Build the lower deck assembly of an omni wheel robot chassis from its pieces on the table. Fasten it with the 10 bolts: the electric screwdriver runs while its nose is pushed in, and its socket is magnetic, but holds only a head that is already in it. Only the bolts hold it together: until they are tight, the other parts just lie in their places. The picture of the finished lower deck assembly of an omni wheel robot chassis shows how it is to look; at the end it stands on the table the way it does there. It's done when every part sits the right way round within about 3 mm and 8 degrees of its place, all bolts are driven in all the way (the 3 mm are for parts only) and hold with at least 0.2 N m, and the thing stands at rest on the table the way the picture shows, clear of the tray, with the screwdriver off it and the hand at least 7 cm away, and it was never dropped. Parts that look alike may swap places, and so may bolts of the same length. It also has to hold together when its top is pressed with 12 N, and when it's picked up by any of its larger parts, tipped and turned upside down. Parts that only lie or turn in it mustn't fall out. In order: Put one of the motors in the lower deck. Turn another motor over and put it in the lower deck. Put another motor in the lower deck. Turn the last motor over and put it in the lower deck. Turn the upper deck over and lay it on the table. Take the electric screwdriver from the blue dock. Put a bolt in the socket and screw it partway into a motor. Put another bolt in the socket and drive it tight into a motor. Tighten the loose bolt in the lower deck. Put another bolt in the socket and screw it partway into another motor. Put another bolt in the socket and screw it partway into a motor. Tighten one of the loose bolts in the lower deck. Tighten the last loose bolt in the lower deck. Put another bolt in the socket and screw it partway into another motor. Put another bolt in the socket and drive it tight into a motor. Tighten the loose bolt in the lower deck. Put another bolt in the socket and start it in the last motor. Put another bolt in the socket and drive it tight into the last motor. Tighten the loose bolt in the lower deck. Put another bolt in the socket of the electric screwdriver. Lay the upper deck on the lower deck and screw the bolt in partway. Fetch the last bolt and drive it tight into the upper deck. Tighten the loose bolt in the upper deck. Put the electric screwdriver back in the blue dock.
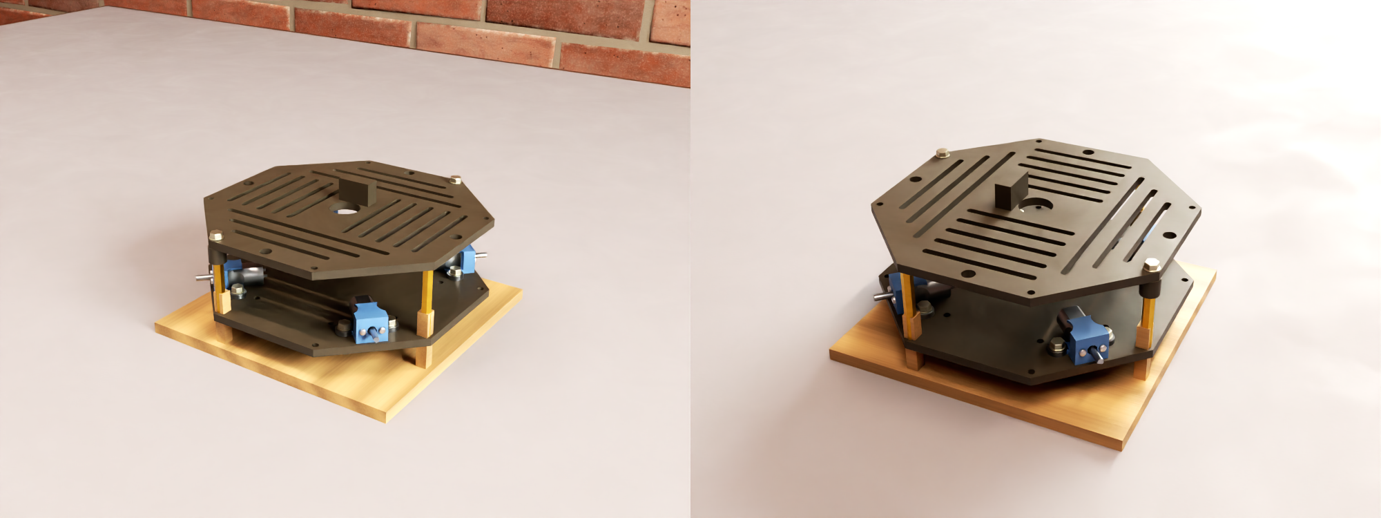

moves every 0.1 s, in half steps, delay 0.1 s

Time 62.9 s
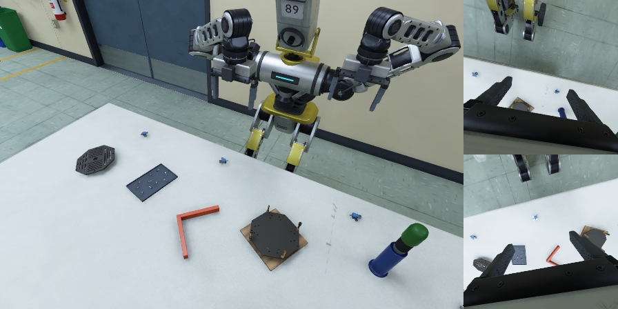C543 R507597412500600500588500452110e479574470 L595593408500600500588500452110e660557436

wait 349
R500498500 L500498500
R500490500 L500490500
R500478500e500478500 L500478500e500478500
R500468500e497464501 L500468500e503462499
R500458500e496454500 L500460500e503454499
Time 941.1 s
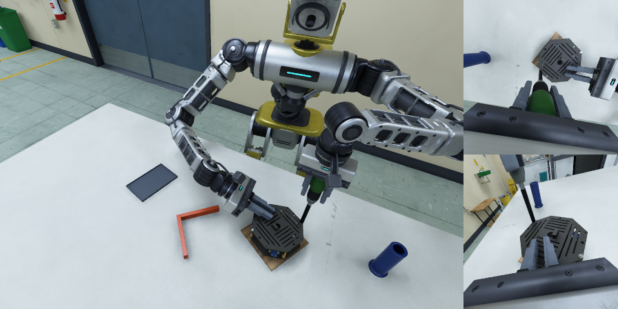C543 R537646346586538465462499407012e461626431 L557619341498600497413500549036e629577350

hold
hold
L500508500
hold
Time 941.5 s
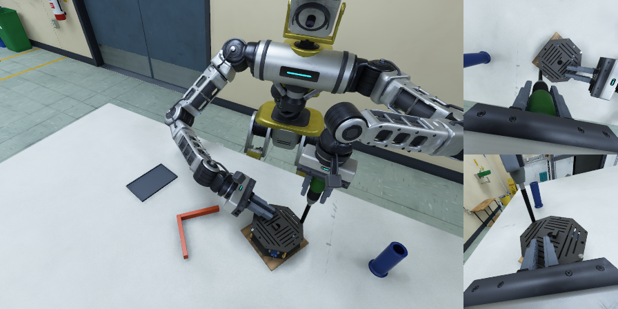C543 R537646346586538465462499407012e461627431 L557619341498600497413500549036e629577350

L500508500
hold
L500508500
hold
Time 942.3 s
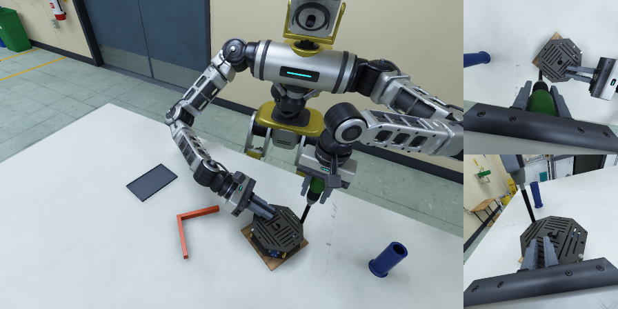C543 R537646346586538465462499407012e461627431 L557619341498600497413500549036e629577350

hold
hold
hold
hold
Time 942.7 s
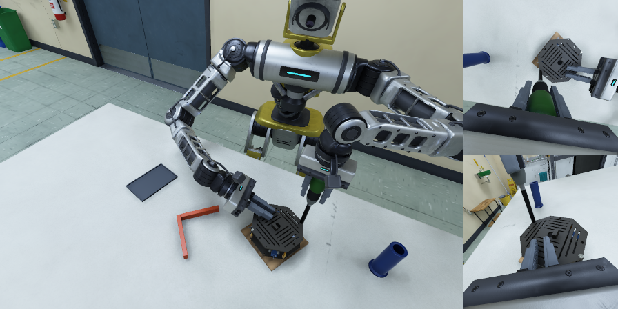C543 R537646346586538465462499407012e461627431 L557619341498600497413500549036e629577350

hold
hold
L500510500
hold
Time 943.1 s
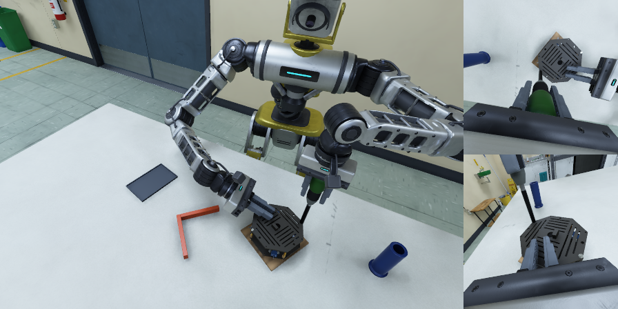C543 R537646346586538465462499407012e461627431 L557620341498600497413500549036e629577350

hold
hold
hold
hold
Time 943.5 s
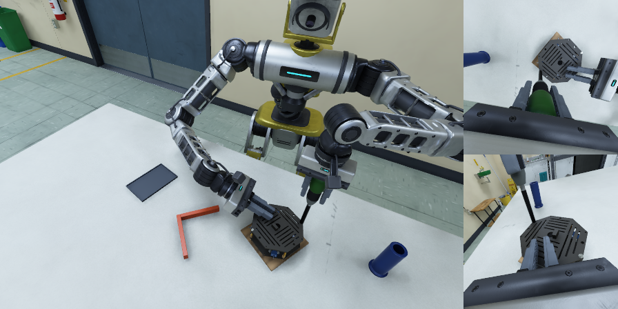C543 R537646346586538465462499407012e461626431 L557620341498600497412500548036e629577350

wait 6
L500506500
L500500500
L500496500
hold
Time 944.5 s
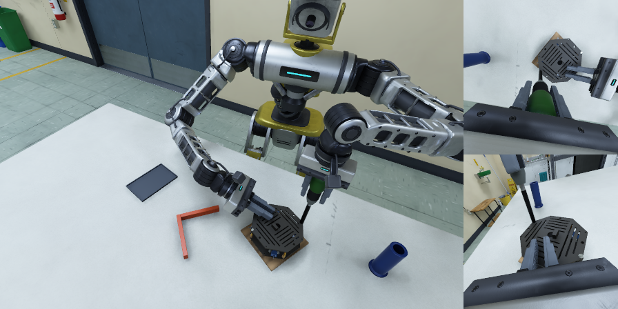C543 R537646346586538465462499407012e461627431 L557619341498600497413500549036e629577350

hold
hold
hold
Le491542499
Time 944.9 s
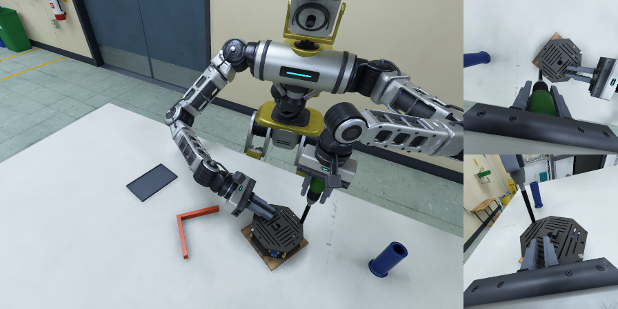C543 R537646346586538465462499407012e461627431 L557619341498600497413500549036e629577350

hold
L500500500503500499500
hold
hold
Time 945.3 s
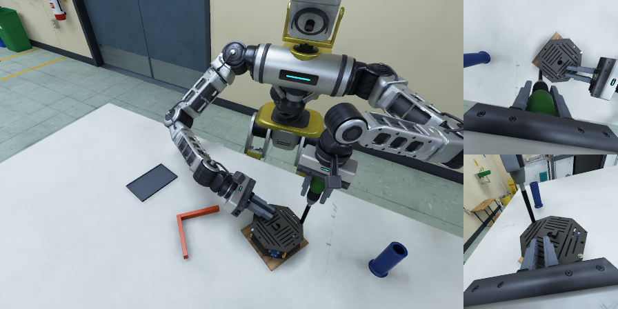C543 R537646346586538465462499407012e460628431 L557619341498600498413500549036e628582350

hold
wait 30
R499508502 L500498500
R499512502 Le502492501
R497514501 L500494500
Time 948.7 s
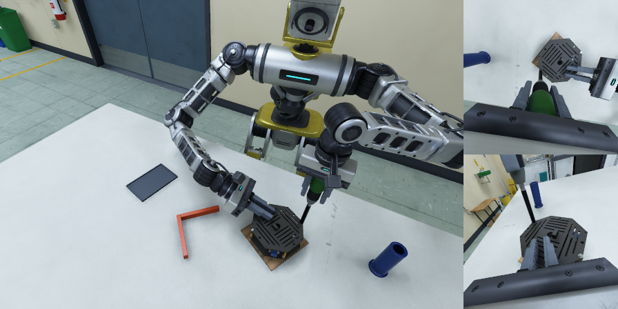C543 R537646346586538465462499407012e460628431 L557619341499600498413500549036e628582350

L500490500e502480501
R498516503 L500482500
L500474500e499476502
R499514502 L498472499e501470503
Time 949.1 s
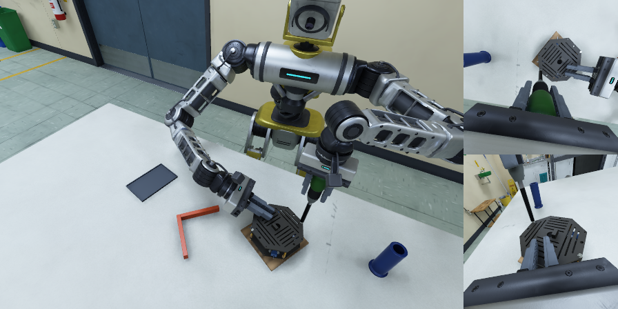C543 R537646346586537464462498407012e460628431 L557617341499600498413500549036e628579350

R500512500 L499472497
R502510501 L508476495e508478502
R502508501 L523486488
R496500502 L544488477
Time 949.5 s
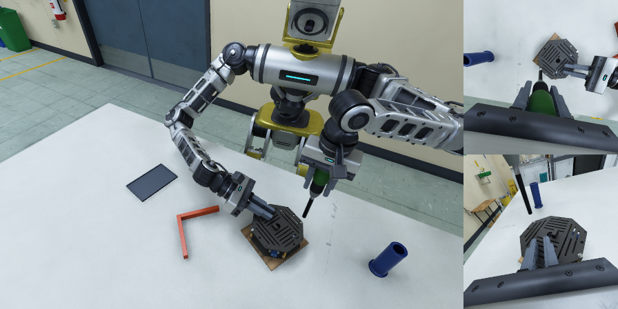C543 R537646346586537465462499407012e460628431 L558612341499600498413500549036e628573350

R487488506 L563486468
R476472513 L577480462e562488521
R463460522 L583476459e565478527
R451464536 L587474456
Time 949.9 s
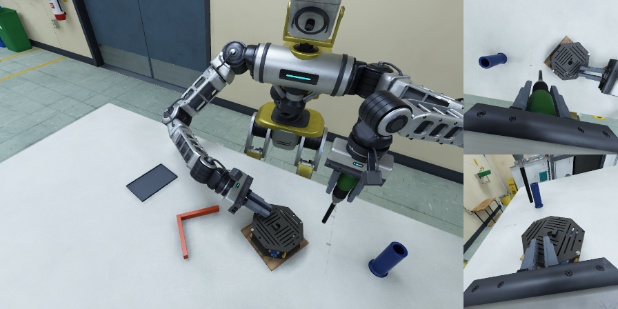C543 R534644347585538465462499407012e457626433 L571609334498600499413499549036e639572353

R441478548 L590476456
R435490557 L589478457
R432494562 L586478458
R433496565 L580480460
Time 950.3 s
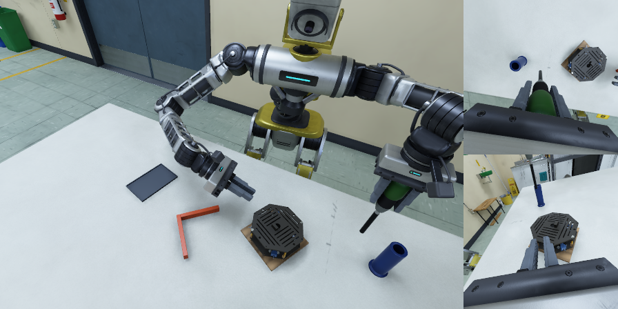C543 R521638357585539465462499408012e449622444 L591604325498600499413499549036e651571359

R434498563 L574482463
R436498560 L557492471e522496513
R442498554 L530510485
R452500546 L509520496
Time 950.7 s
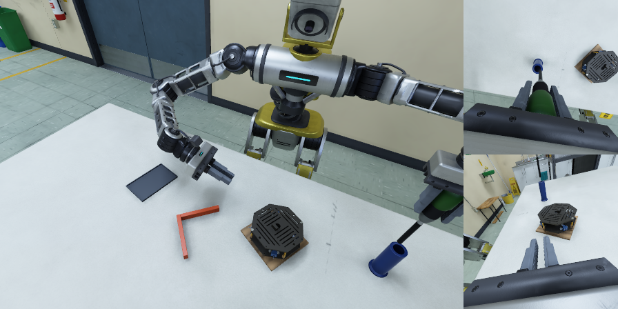C543 R506637371585539465462499407012e443614461 L607600317498600499413499549036e657571363

R467502532
R481500519
R492500509
L498500499
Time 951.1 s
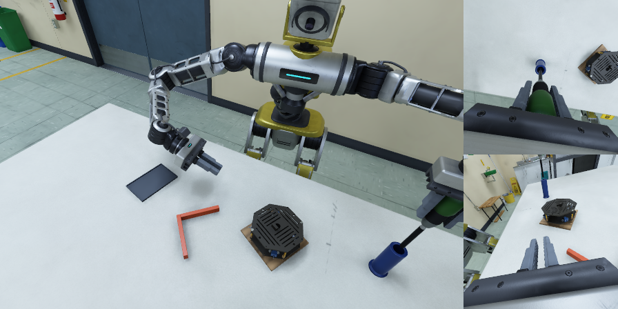C543 R498637379585538465462499407012e441607469 L608603316499600498413500549036e659571363

hold
hold
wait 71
L502500501
L500506500
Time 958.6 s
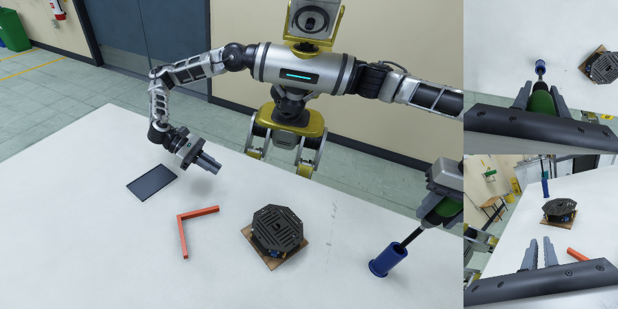C543 R498637379585538465462499407012e441607469 L608603316499600498413500549036e658572363

L500512500
L500518500
L500520500
L500520500
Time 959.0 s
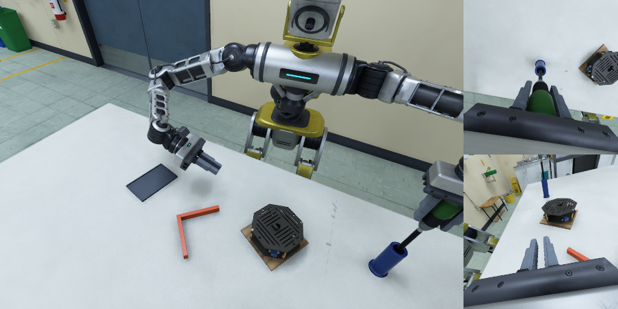C543 R498637379585538465462499407012e441607469 L608606316499600498413500549036e659573363

L500524500
L500532500
L500540500
L500550500
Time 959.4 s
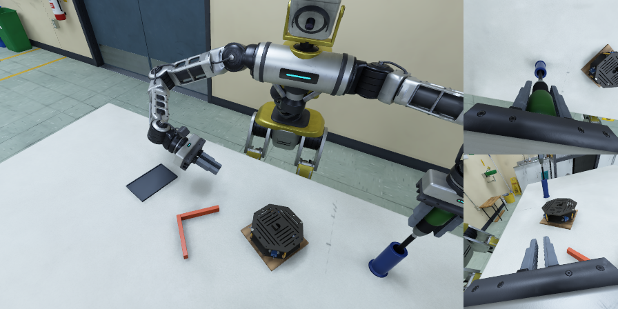C543 R498637379585538465462499407012e441607469 L608614316499600498413500549036e660576364

L500556500
L502558501
L502552501
L500538500
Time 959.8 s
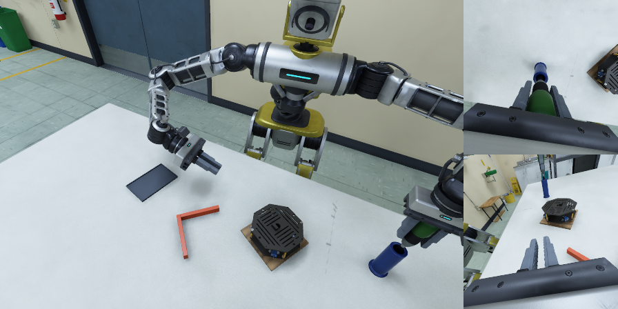C543 R498637379585538465462499407012e441607469 L608625316499600499413500549036e661579365

L499524502
L499518502
L500514500
L500506500
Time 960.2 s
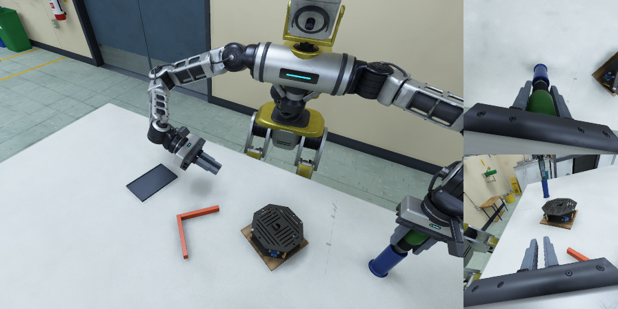C543 R498637379585538465462499407012e441607469 L608632316499600498413500549036e662581365

L500500500
hold
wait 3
L500500500500500500526
hold
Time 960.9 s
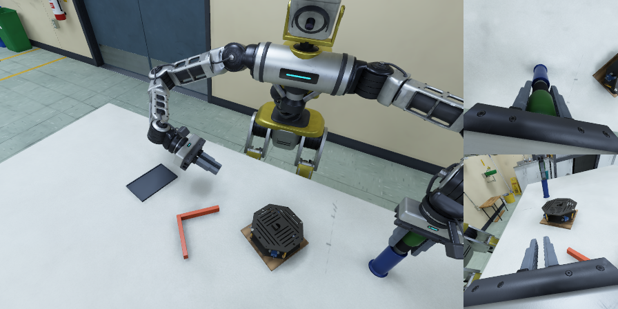C543 R498637379585538465462499407012e441607469 L608633316499600498413500549036e662582365

hold
hold
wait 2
L500490500
L502470501
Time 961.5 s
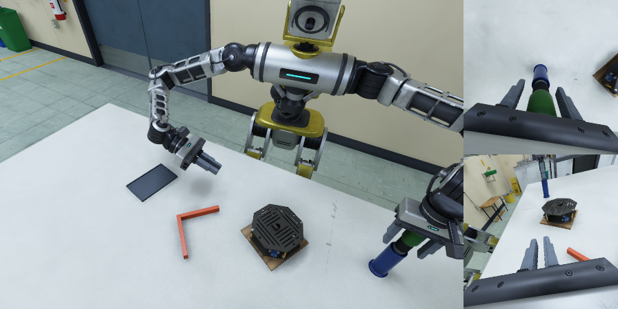C543 R498637379585538465462499407012e441607469 L608633316499600498413500549062e662582365

L500448500
L500428500
L499418502
L502418501
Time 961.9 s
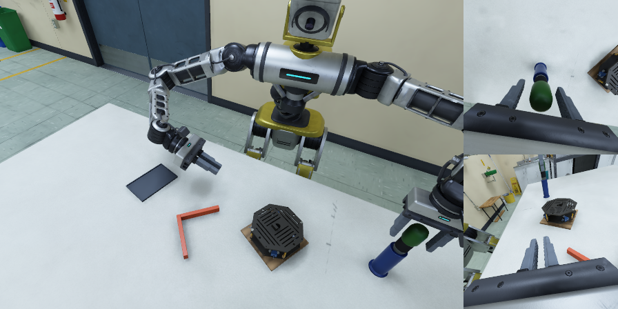C543 R498637379585538465462499407012e441607469 L608622316498600498413499549062e661579365

L502430501
L500450500
L498472499
L500490500
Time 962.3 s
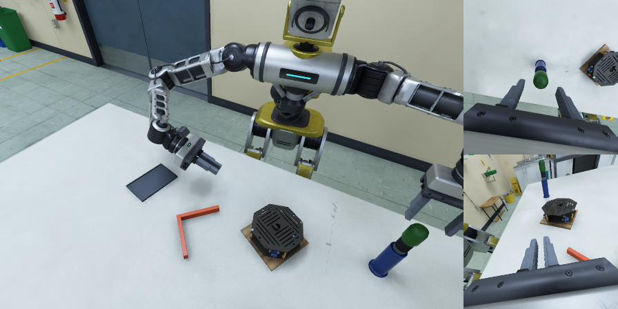C543 R498637379585538465462499407012e441607469 L608607316498600498413499549062e659574364

hold
hold
hold
hold
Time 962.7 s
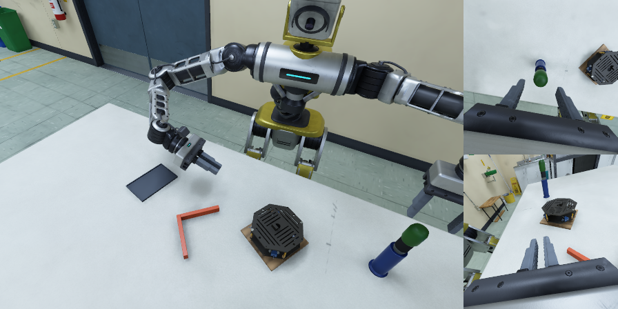C543 R498637379585538465462499407012e441607469 L608606316499600499413499549062e659574363

hold
hold
hold
hold
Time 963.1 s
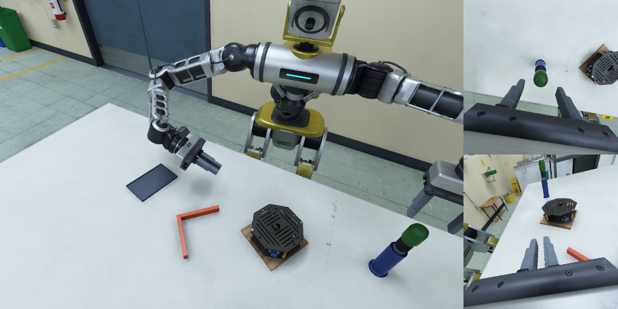C543 R498637379585538465462499407012e441607469 L608606316499600498413500549062e659574363

hold
hold
hold
hold
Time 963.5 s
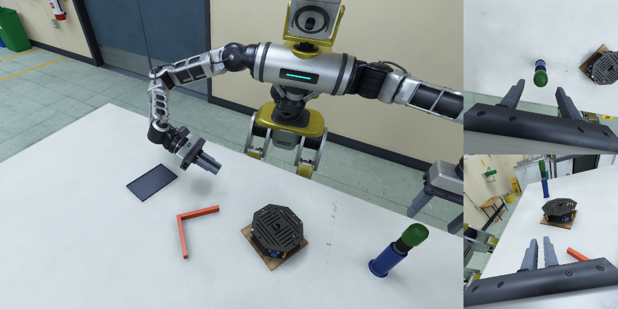C543 R498637379585538465462499407012e441607469 L608606316499600498413500549062e659574363

done
